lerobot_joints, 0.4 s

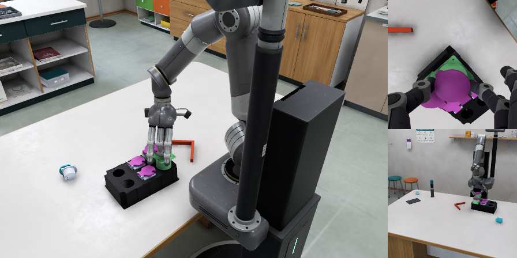R joints -56 3 -51 135 -2 56 -148, 383 65 154, -9 11 -99, -62 77 14, 52, tips 0 -39 176, 30 94 176, 0 36 178, -30 94 177. Torso joints 679. Base. Camera -377 686 915, 57 -59 -57, -71 -70 1
{"j1.pos": -55.7, "j2.pos": 3.4, "j3.pos": -51.0, "j4.pos": 135.1, "j5.pos": -2.2, "j6.pos": 56.0, "j7.pos": -148.0, "grip.pos": 34, "thumb_x.pos": 0.0, "thumb_y.pos": -39.2, "thumb_z.pos": 175.6, "index_x.pos": 30.3, "index_y.pos": 94.2, "index_z.pos": 176.4, "middle_x.pos": 0.0, "middle_y.pos": 36.5, "middle_z.pos": 177.7, "ring_x.pos": -30.3, "ring_y.pos": 94.4, "ring_z.pos": 176.6, "t1.pos": 678.9, "forward.pos": 0.0, "left.pos": 0.0, "turn_left.pos": 0.0}

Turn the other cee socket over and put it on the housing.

{"j1.pos": -59.6, "j2.pos": 0.0, "j3.pos": -48.7, "j4.pos": 137.9, "j5.pos": -10.0, "j6.pos": 50.3, "j7.pos": -133.3, "grip.pos": 25, "thumb_x.pos": 0.0, "thumb_y.pos": -20.1, "thumb_z.pos": 171.2, "index_x.pos": 30.3, "index_y.pos": 94.9, "index_z.pos": 176.4, "middle_x.pos": 0.0, "middle_y.pos": 8.0, "middle_z.pos": 169.4, "ring_x.pos": -30.3, "ring_y.pos": 94.3, "ring_z.pos": 176.7, "t1.pos": 678.9, "forward.pos": 0.0, "left.pos": 0.0, "turn_left.pos": 0.0}
